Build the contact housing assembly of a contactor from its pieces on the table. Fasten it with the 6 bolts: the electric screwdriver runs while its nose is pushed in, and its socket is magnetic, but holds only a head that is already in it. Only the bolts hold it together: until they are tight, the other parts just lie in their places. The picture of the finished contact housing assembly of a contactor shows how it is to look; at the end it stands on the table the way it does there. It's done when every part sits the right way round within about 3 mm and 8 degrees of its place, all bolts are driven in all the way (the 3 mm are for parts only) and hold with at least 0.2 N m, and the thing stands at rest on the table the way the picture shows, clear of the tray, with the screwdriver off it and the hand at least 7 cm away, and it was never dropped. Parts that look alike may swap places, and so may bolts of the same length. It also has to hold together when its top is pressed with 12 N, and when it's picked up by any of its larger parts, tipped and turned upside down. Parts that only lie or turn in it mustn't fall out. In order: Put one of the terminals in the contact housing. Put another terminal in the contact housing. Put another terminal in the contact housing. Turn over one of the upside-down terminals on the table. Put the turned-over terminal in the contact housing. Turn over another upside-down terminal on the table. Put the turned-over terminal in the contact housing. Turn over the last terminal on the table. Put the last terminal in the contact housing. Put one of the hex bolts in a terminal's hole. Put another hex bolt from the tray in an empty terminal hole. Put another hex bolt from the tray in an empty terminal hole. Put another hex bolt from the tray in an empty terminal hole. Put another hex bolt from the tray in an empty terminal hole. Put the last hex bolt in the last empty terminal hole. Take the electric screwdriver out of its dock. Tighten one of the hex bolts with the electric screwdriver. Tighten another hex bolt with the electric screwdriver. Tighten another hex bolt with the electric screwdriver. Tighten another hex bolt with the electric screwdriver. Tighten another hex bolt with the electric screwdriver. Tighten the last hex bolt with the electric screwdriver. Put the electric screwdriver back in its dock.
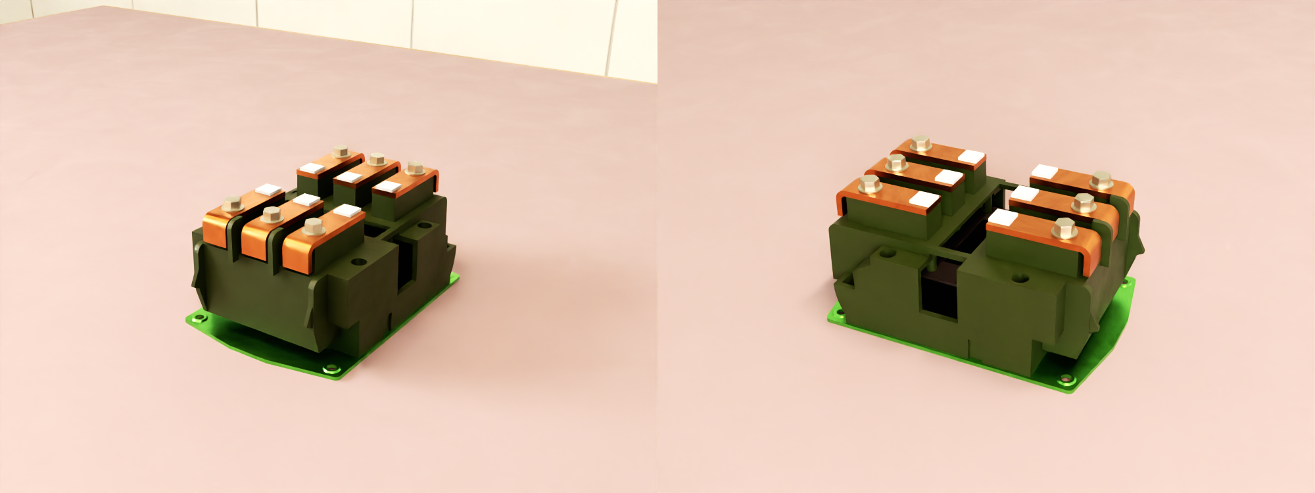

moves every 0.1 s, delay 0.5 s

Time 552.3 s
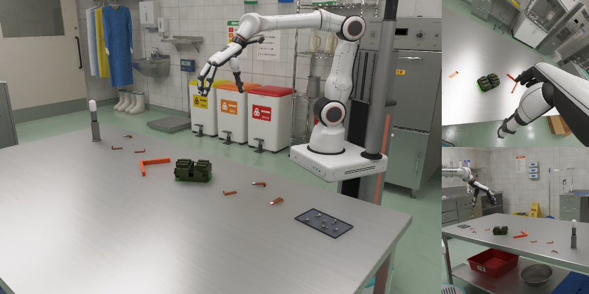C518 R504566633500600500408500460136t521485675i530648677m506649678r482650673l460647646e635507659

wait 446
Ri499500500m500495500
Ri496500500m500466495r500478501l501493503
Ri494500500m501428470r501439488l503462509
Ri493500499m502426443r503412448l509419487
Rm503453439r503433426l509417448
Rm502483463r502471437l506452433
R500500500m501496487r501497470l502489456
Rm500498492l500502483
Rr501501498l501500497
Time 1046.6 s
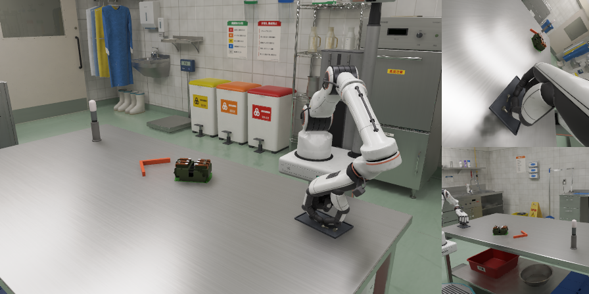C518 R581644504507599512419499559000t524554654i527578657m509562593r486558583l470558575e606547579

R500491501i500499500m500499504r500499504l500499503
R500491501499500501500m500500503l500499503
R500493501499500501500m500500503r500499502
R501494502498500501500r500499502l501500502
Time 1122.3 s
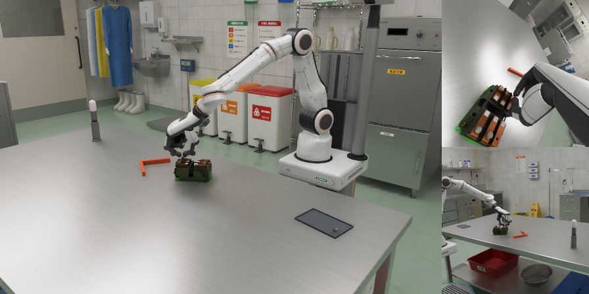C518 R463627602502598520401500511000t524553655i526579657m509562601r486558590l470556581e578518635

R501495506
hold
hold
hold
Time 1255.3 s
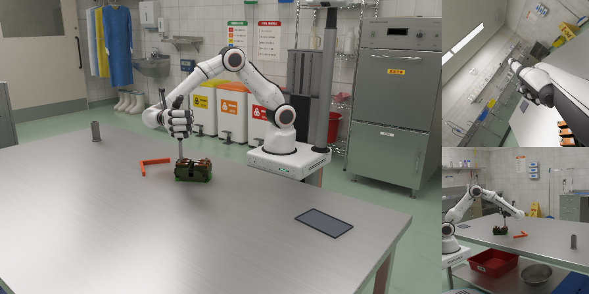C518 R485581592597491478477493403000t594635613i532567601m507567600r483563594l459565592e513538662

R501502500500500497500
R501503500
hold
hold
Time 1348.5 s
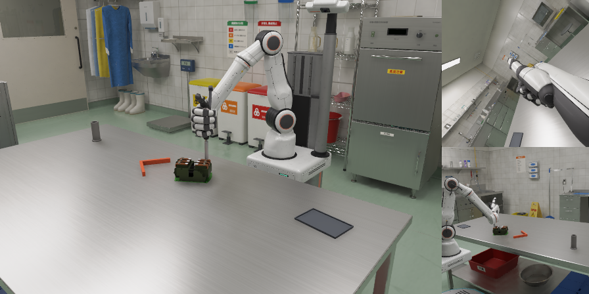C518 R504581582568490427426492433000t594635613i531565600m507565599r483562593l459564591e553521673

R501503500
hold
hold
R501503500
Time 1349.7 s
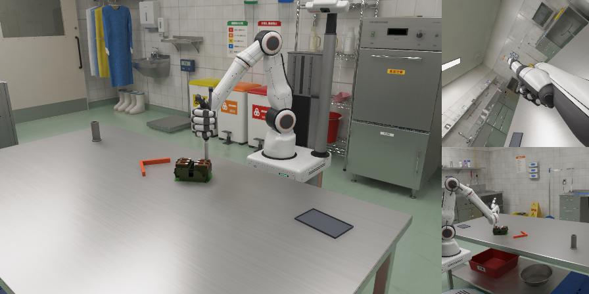C518 R504582582568490427426492433000t594635613i531565600m507565599r483562593l459564591e553522673

hold
Ri500500497r500501497
R501503500
hold
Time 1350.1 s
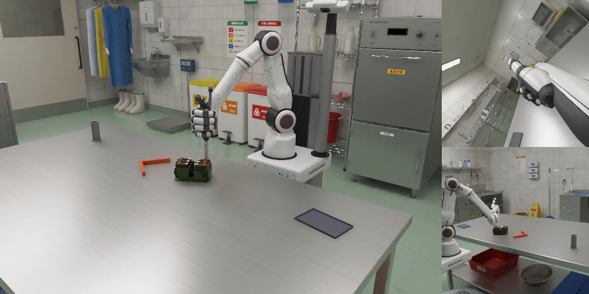C518 R504582582568490427426492433000t594635613i531565600m507565598r483561593l459564591e552522673

hold
hold
hold
hold
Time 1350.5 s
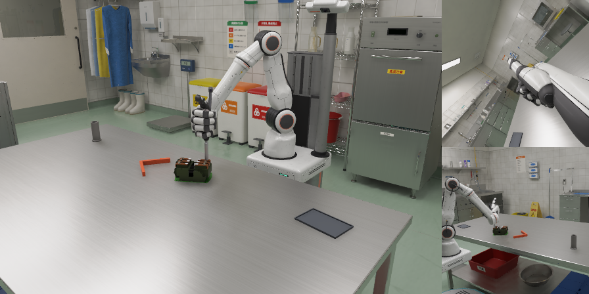C518 R504582582568490427426492433000t594635613i531565600m507565598r483561593l459564591e552522673

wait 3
R501500501499500498500
R501497501500500499500
R501494500500500500500
R499490501500500500500
R496482504501501500500
R491478508501503500500
R480477515501505501500
R470477521500508501500
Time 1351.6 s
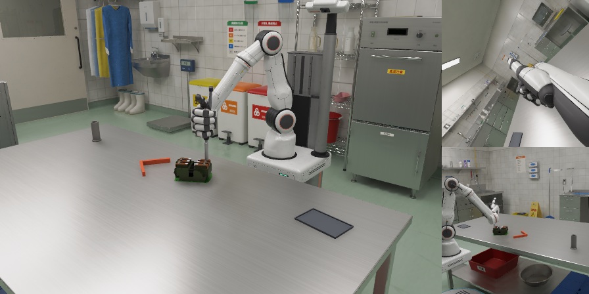C518 R504581582568491427426492433000t594635613i531565600m507565598r483561593l459564591e554521673

R464480526500510501500
R463483528500510501500
R460486529500510500500
R460489528501511500500
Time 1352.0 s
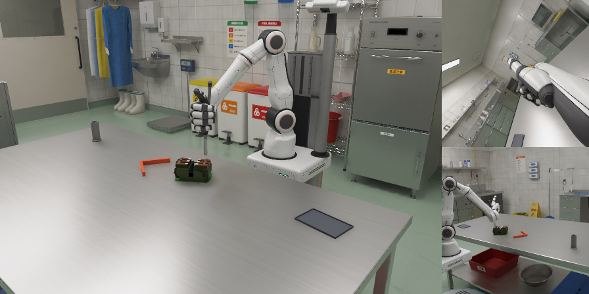C518 R501574584566490425425493435000t594635613i531565600m507565598r483561593l459564591e559520676

R460490528501511501500
R459490529500511501500
R459491529500511500500
R459492529500512500500
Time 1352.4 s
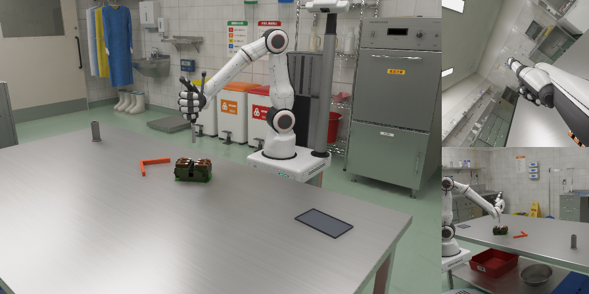C518 R486567594556490418417492445000t594635613i531565600m507565598r483561593l459564591e560520678

R460493529501512501500
R459495529501512501500
R459495529500512500500
R458496529500512500500
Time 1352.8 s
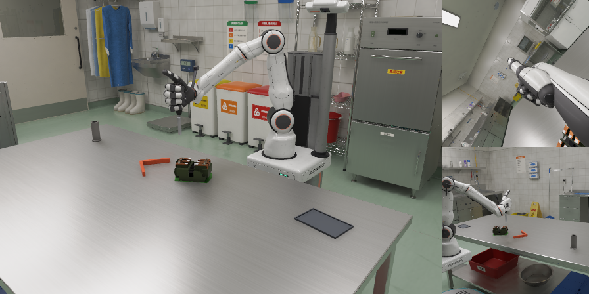C518 R465562607541490409409492460000t594635613i531565600m507565598r483561593l459564591e556521679

R459495528501512500500
R460495527501513500500
R459496528501513500500
R459497528501513500500
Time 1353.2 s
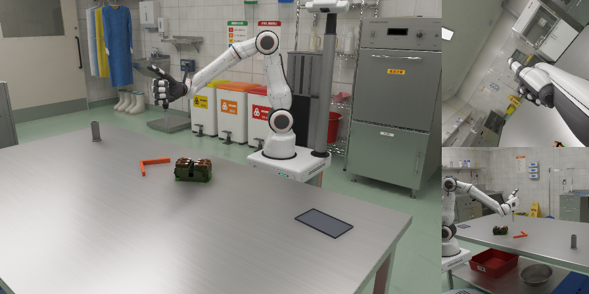C518 R448560618527491404404492473000t594635613i531565600m507565598r483561593l459564591e552522681

R459497528500513500500
R459497528500513500500
R458498528501513500500
R458498528501513500500
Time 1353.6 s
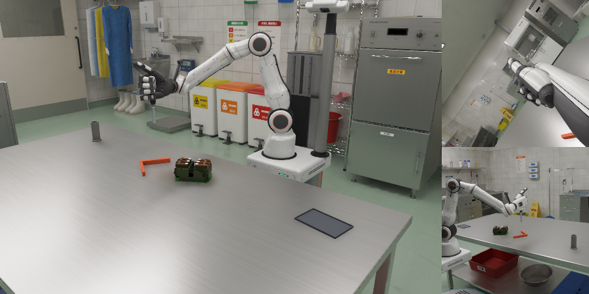C518 R429558630511490401401492490000t594635613i531565600m507565598r483561593l459564591e545524683

R458499527501513500500
R458499527500513500500
R458499527500514499500
R459500527501514499500
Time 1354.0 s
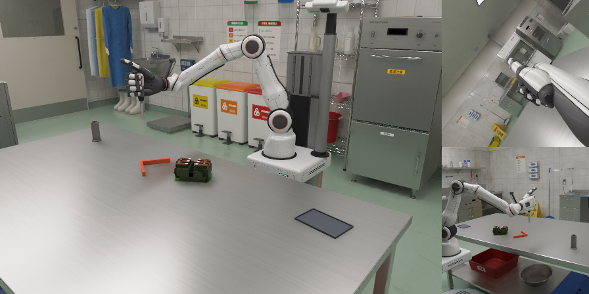C518 R410557643495490401401492506000t594635613i531565600m507565598r483561593l459564591e537527686

R460500526501513500500
R458501527501513500500
R458502527500514499500
R460502526500514499500
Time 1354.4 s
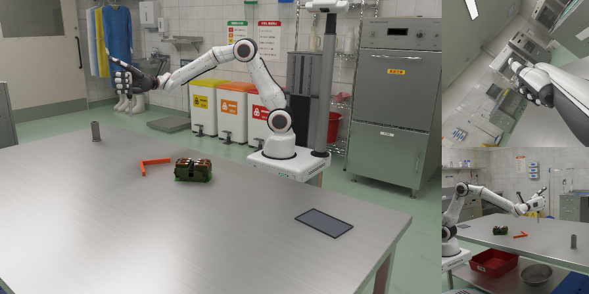C518 R388557657477490403403491524000t594635613i531565600m507565598r483561593l459564591e526532689

R461503525500514500500
R460505525501514500500
R459506525501514499500
R459505525500513499500
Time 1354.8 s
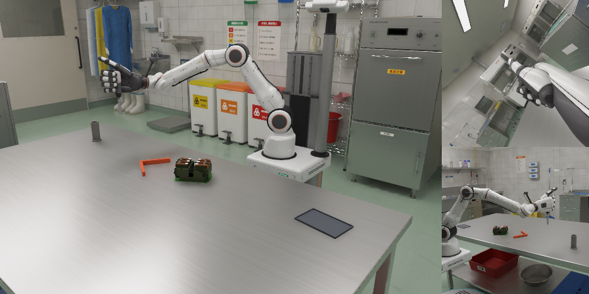C518 R371557667463490408408491538000t594635613i531565600m507565598r483561593l459564591e519537691

R460507525500513500500
R462510525500513500500
R466511522500512499500
R474511516500510499500
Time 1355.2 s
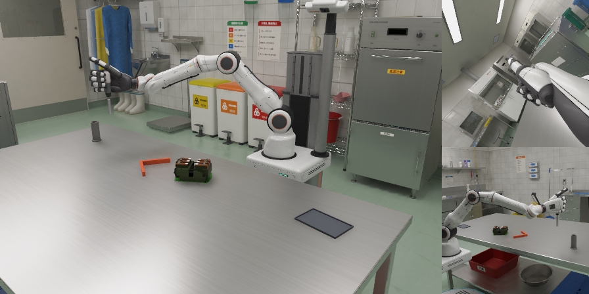C518 R352559679448490415416491553000t594635613i531565600m507565598r483561593l459564591e510546694

R482510510500508500500
R488510505500506500500
R494508502
R498505500
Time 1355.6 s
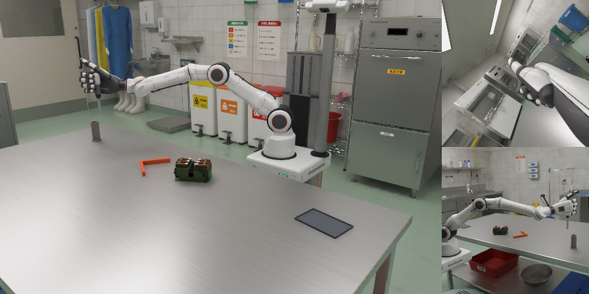C518 R332564692434490425426491566000t594635613i531565600m507565598r483561593l459564591e496563696

R500501499
R501499499500501499500
hold
R502498499501501499500
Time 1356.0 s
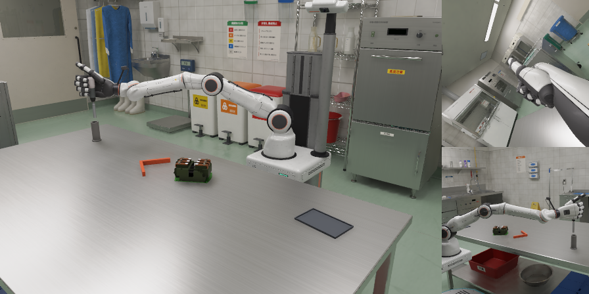C518 R324568697429490431431491572000t594635613i531565600m507565598r483561593l459564591e493571696

hold
R502498499501500499500
hold
hold
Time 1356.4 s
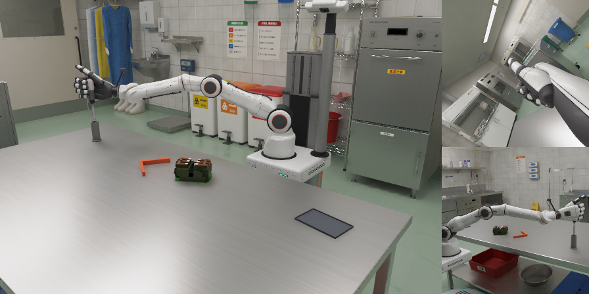C518 R323570697427489432433492573000t594635613i531565600m507565598r483561593l459564591e492572696

hold
hold
hold
hold
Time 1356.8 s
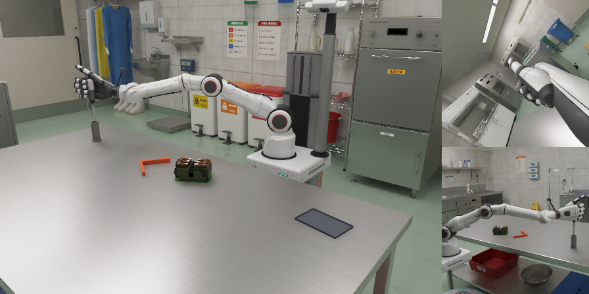C518 R323570697427490432433492574000t594635613i531565600m507565598r483561593l459564591e492571695

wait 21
R501500499
R501503499
R502506499
R502506499
R502508499
R501512500
R501519500
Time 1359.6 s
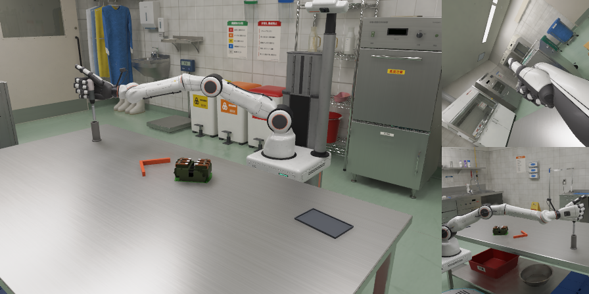C518 R323571697427490432433492574000t594635613i531565600m507565598r483561593l459564591e492571695

R501526500
R502531500
R502532500
R502526500
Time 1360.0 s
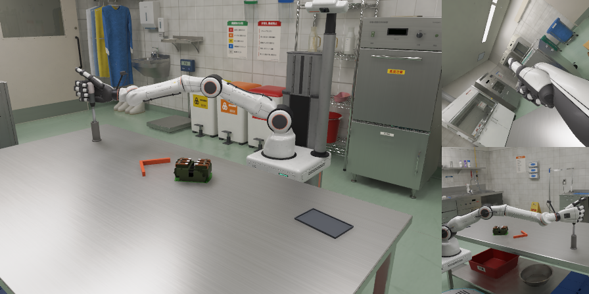C518 R323576697427490432433492574000t594635613i531565600m507565598r483561593l459564591e492573695

R501519500
R501509500
hold
R502497500
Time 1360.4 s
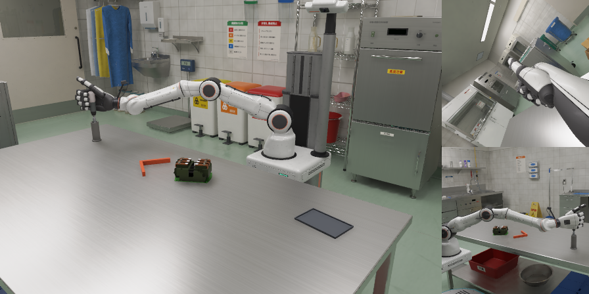C518 R323587697427490432433492574000t594635613i531565600m507565598r483561593l459564591e490576696

hold
hold
R502499500
R502501500
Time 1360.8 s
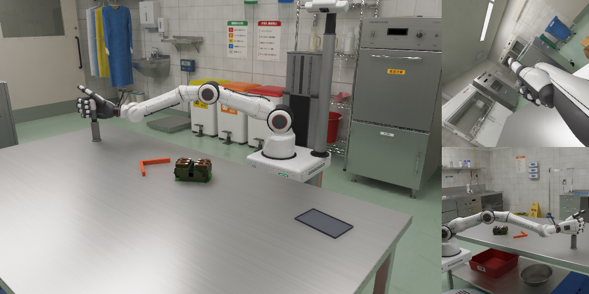C518 R323595697427490432433492574000t594635613i531565600m507565598r483561593l459564591e489580696

R501502500
R501503500
R502503499
R502503500
R501498500500500500500i500501503m500501504r500501504l500501503
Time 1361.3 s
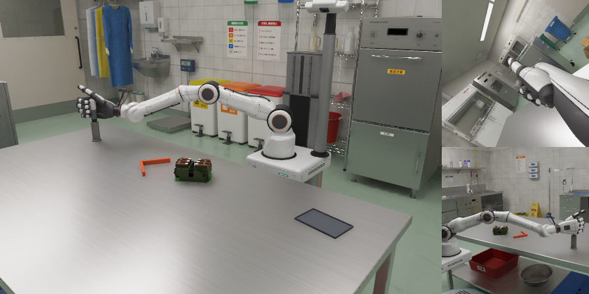C518 R323595697427490432433492574000t594635613i531565600m507565598r483561593l459564591e489580696

Ri500513527m500511530r500510529l499508520
Ri501536543m500540553r499532549l497526534
Ri501539538m501544547r498549549l497525529
Ri501530520m501537526l497524517
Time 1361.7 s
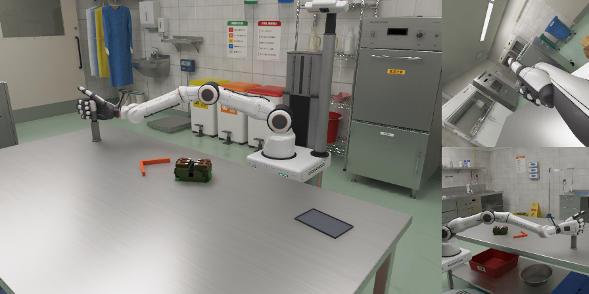C518 R323597697427490432433492573000t594635613i531565600m507565598r483561593l459564591e488581696

Ri501514507m499516508r499520508l498512505
R502499500i501511504m499512504r500506502l499507503
R503500504
R505500511
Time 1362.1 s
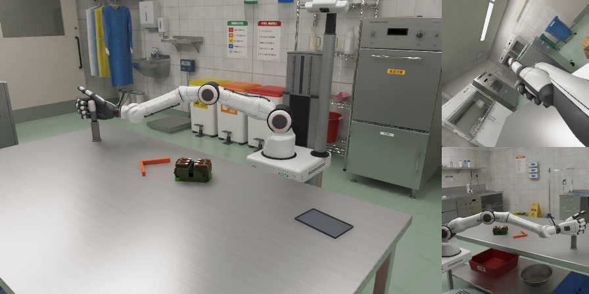C518 R323596697427490432433492573000t592636613i531576627m507575629r483570622l458572612e489581696

R508499520
R511497526
R512496528
R512494528
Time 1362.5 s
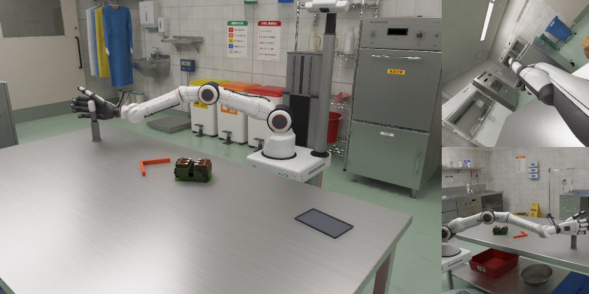C518 R323597697427491432433492573000t592636613i533611649m507616657r482610650l455597629e489581696

R510494525
R508495519
R506496511
hold
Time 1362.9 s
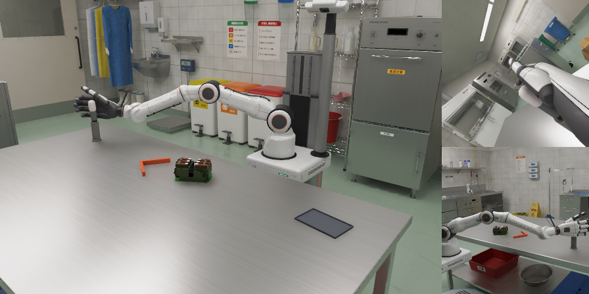C518 R326597706427490432433492574000t592636613i533614649m507619657r481611651l455597630e490579701

hold
hold
hold
hold
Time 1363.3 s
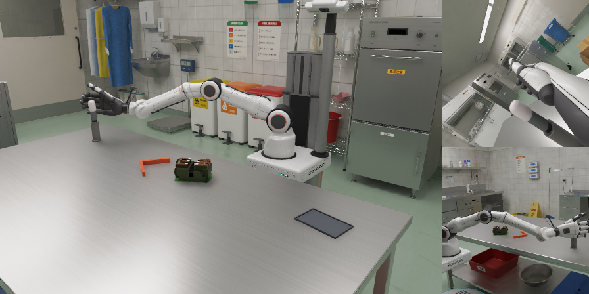C518 R329595715427490432433492574000t592636613i533614649m507619657r481611651l455597630e492578704

hold
hold
hold
hold
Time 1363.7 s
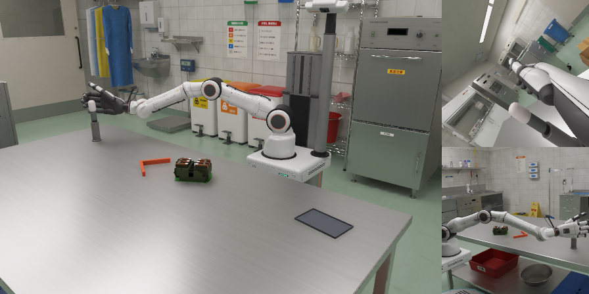C518 R330595716427490432433492574000t592636613i533614649m507619657r481611651l455597630e492577705

hold
hold
hold
hold
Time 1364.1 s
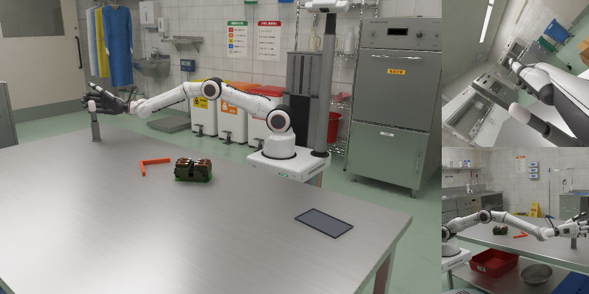C518 R330595716427490432433492574000t592636613i533614649m507619657r481611651l455597630e492577705

hold
hold
hold
hold
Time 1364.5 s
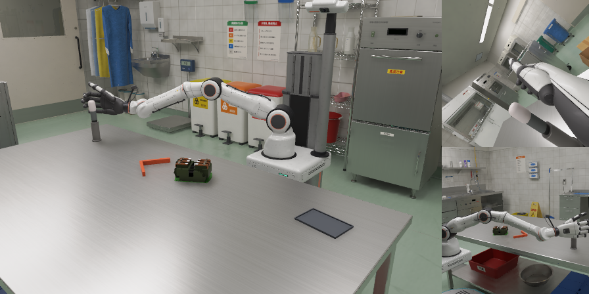C518 R330595716427490432433492574000t592636613i533614649m507619657r481611651l455597630e492577705

done
